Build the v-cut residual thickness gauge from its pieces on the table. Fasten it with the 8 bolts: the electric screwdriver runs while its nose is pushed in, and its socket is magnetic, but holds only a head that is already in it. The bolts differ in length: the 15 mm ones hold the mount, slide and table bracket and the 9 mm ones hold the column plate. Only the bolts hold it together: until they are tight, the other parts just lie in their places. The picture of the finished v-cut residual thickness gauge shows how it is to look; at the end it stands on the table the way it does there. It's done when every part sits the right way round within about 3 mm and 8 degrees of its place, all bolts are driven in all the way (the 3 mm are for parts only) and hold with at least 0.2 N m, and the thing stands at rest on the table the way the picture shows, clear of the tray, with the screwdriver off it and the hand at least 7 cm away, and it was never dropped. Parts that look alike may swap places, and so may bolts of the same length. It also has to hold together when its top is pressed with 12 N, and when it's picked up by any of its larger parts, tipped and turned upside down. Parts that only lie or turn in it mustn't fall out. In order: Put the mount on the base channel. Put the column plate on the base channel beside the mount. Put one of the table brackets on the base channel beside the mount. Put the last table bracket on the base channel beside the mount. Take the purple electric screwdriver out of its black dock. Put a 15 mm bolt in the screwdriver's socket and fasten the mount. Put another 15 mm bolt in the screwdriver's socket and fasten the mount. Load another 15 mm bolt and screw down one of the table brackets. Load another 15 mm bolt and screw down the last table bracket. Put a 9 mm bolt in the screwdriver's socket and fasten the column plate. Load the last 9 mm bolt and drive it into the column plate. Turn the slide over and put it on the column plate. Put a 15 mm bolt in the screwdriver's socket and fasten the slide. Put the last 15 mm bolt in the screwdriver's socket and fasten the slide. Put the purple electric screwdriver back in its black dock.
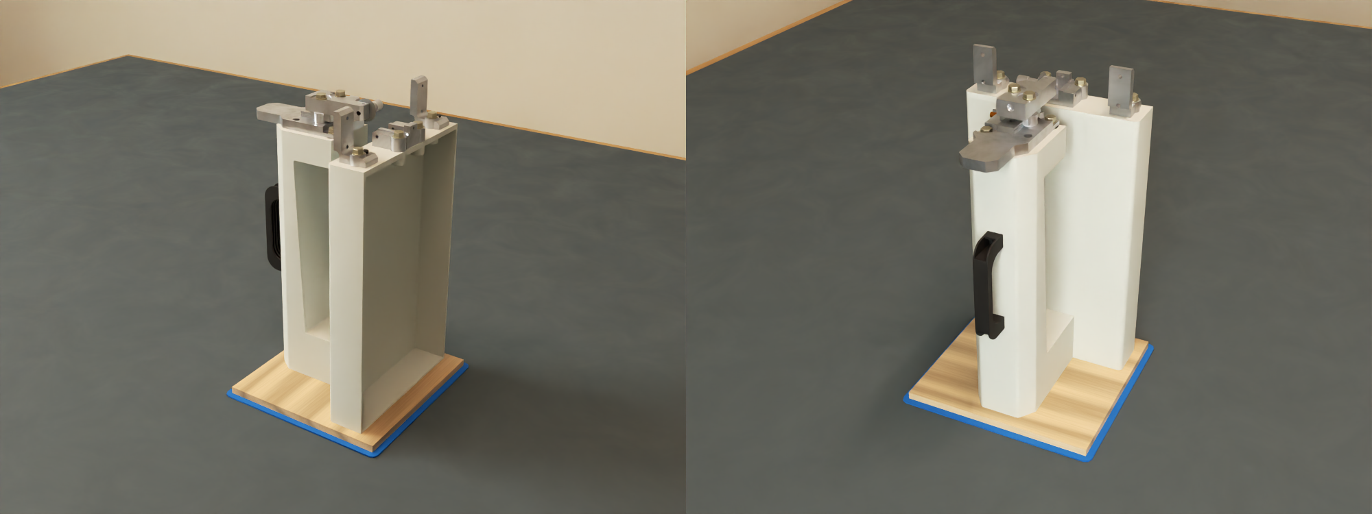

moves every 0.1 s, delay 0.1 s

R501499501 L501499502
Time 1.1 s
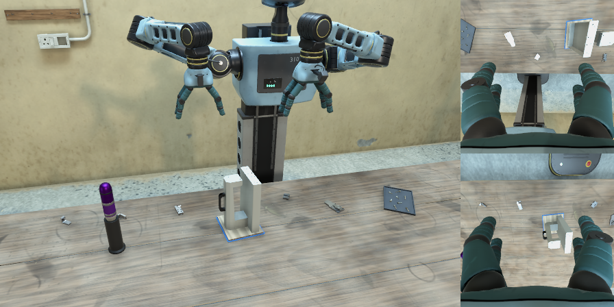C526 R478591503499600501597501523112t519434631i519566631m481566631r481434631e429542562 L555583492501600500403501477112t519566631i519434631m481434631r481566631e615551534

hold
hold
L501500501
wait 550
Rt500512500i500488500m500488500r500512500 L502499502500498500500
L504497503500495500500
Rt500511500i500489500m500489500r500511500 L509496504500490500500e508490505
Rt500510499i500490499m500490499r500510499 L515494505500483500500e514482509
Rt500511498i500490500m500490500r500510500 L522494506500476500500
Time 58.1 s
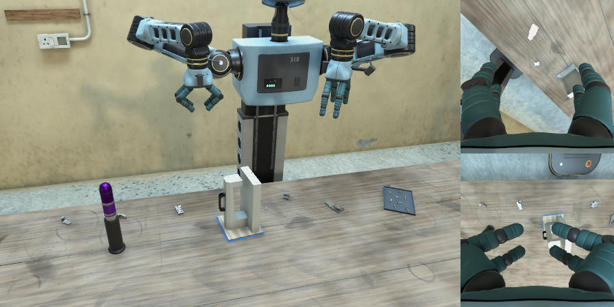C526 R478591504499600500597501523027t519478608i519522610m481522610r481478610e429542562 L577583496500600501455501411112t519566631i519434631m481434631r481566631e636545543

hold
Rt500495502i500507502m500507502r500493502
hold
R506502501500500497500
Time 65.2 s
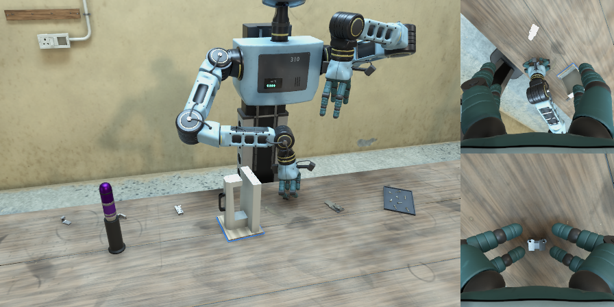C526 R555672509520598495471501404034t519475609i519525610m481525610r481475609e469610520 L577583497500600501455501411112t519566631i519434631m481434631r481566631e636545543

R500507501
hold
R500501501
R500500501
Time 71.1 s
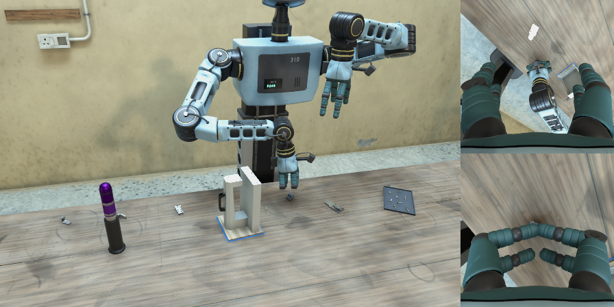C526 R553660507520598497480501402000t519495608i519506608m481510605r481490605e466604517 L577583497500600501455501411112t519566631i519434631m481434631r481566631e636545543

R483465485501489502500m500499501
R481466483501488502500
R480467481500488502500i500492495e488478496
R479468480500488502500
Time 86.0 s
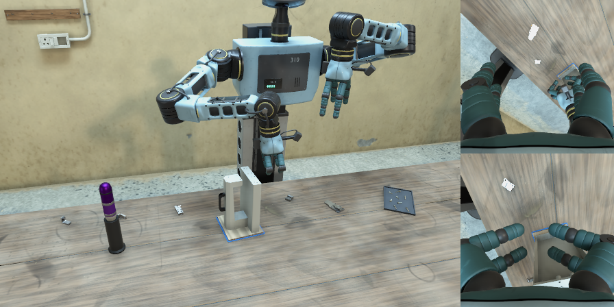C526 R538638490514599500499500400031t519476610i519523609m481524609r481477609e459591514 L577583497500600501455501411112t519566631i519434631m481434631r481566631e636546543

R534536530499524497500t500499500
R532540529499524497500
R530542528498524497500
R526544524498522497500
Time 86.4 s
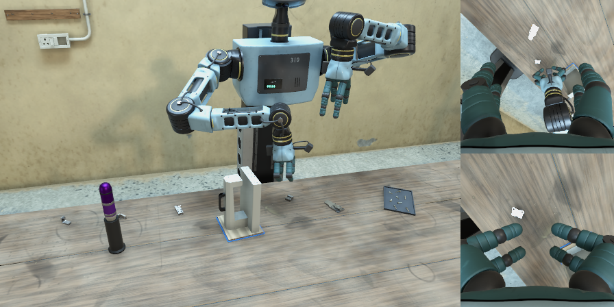C526 R549651500515599494471499404033t519475610i519524610m481525609r481476609e466600515 L577583497500600501455501411112t519566631i519434631m481434631r481566631e636546543

R523542520499521497500
R517537514499518497500
R512532510499514497500
R506523506499510498500
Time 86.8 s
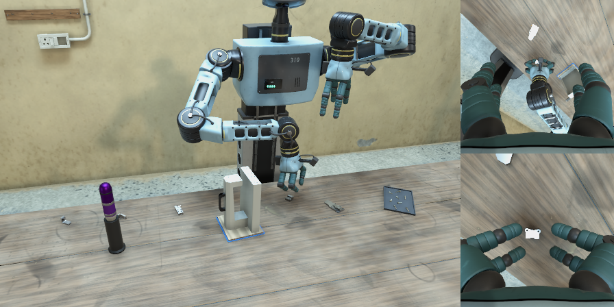C526 R556663505516598490452500412033t519475610i519524610m481525609r481476609e471607517 L577583497500600501455501411112t519566631i519434631m481434631r481566631e636546543

R503515503499506498500
R501507501
hold
hold
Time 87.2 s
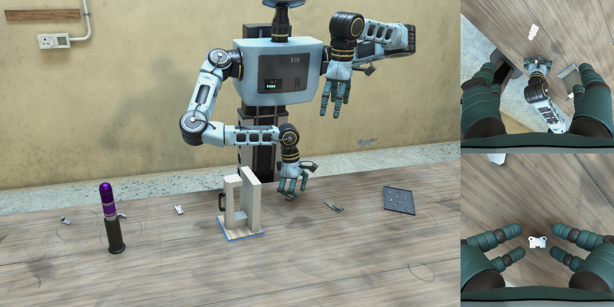C526 R557669506517598489446500416033t519475610i519524610m481525609r481476609e472610519 L577583497500600501455501411112t519566631i519434631m481434631r481566631e636546543

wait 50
R500501501
R500504500
R500508500501501500500
R500511500e502500501
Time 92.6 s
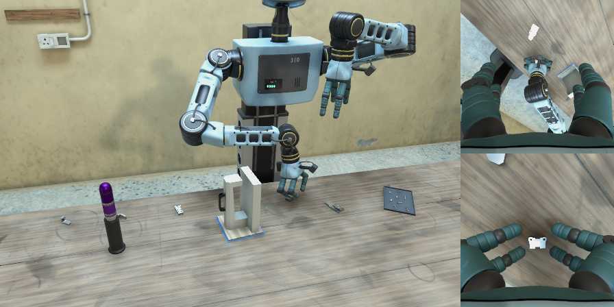C526 R557669506518598488446500416033t519475610i519524610m481525609r481476609e472611519 L577583497500600501455501411112t519566631i519434631m481434631r481566631e636546543

R500511501
R500509501
hold
R500502501
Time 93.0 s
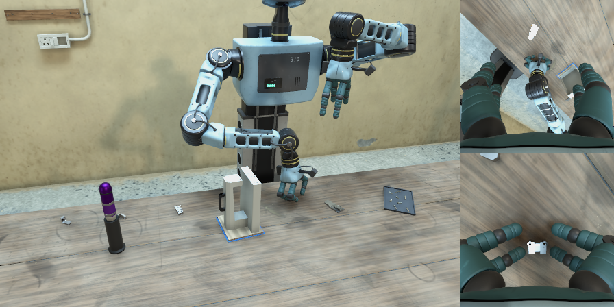C526 R557673506517598489445501417033t519475610i519524610m481525609r481476609e473611520 L577583497500600501455501411112t519566631i519434631m481434631r481566631e636545543

R500501501
Rt500504499i500496499m500495499r500505500
hold
Rt500504500i500495500m500495500r500505500
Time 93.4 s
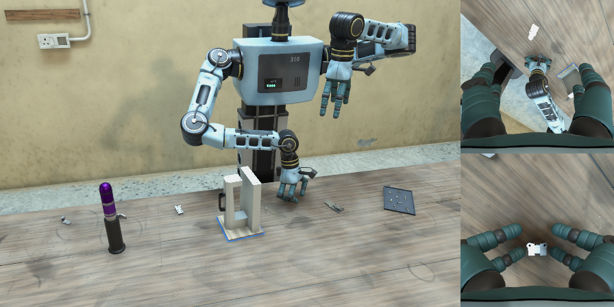C526 R557674506517598489445501417032t519476610i519524609m481524609r481476609e473611520 L577583497500600501455501411112t519566631i519434631m481434631r481566631e636545543

Rt500505500i500495500m500495500r500505500
Rt500505500i500495500m500495500r500505500
Rt500505500i500495500m500495500r500505500
Rt500505500i500495500m500501500r500499500
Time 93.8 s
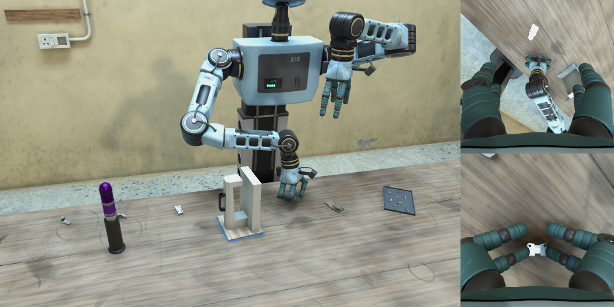C526 R557674506518598489445501417020t519482609i519518609m481518609r481482609e473611520 L577583497500600501455501411112t519566631i519434631m481434631r481566631e636545543

Rt500505500i500495500m500501500r500499500
Rt500505500i500495500
Rt500505500i500495500
Rt500505500i500495500
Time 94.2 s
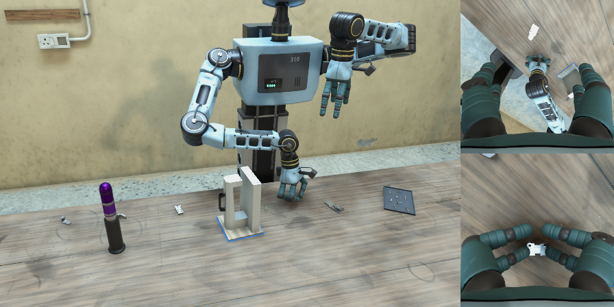C526 R557674506517598489445501417007t519489609i519512609m481518609r481482609e473611520 L577583497500600501455501411112t519566631i519434631m481434631r481566631e636545543

Rt500505500i500495500
Rt500505500i500495500
Rt500500499i500499499m500498499r500502499
Rt500501498i500498498m500496498r500504498
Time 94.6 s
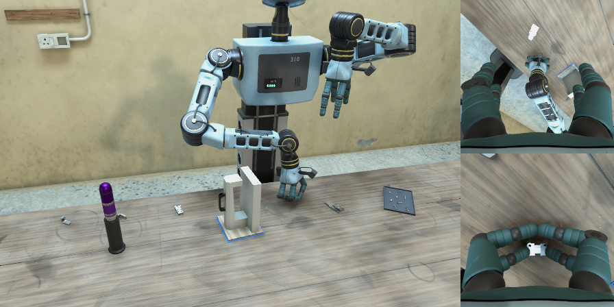C526 R557674506517598489445501417000t519494608i519506608m481517609r481483609e473611520 L577583497500600501455501411112t519566631i519434631m481434631r481566631e636545543

Ri500498497m500495498r500505498
Rt500502499i500497498m500495498r500505498
Rt500502499i500497498
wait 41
R500499501
R500497501
hold
R500496500r500504498
R500496500i500497498
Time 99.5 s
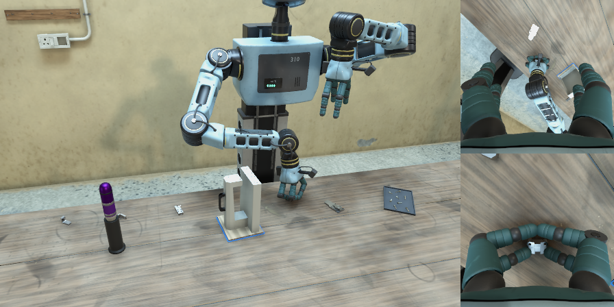C526 R557673506518598489445501417000t519494608i519506608m481516609r481484609e472611520 L577583497500600501455501411112t519566631i519434631m481434631r481566631e636545543

R500494500t500502498i500496497m500495497r500505497
R500493501t500503498i500495497m500494497r500506497
R500493501m500493496r500507496
R500495501t500503498i500495497
